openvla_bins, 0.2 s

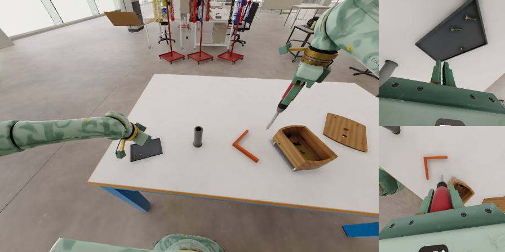R 342 -98 439, -2 66 75, 58 -60 55, 35. L -192 64 591, 23 31 92, -85 -40 34, 6. Base. Head 6 48. Camera 1299, 0 -67 -74

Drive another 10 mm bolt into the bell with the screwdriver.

154 127 131 128 128 128 56 120 128 132 104 103 86 18 128 128 128 128 128
